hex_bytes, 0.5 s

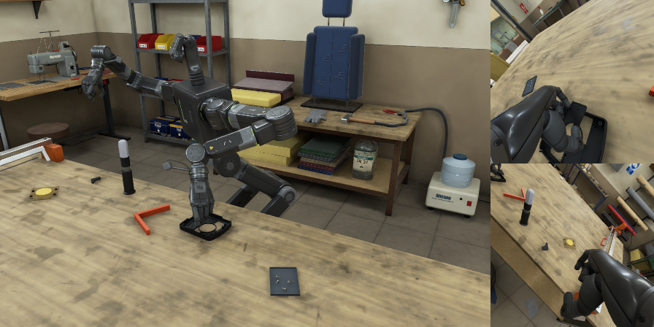R -683 442 1830, 0 100 1, -28 1 -96, 31, tips 16 15 108, 16 79 108, 6 44 74, -10 40 66, -21 39 59. L -172 695 1162, -6 100 -2, -21 1 98, 25, tips 16 -19 107, 16 -74 108, 6 -45 63, -10 -43 56, -22 -41 51. Base. Camera 734, -1 39 92, 100 2 0

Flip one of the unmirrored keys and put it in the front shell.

800800800800800800AB48008008008008008008008008008008008008008008007958B98777E08F57D4E5F80676A7D181E8877C580080080080280380F7FB80080E800800800
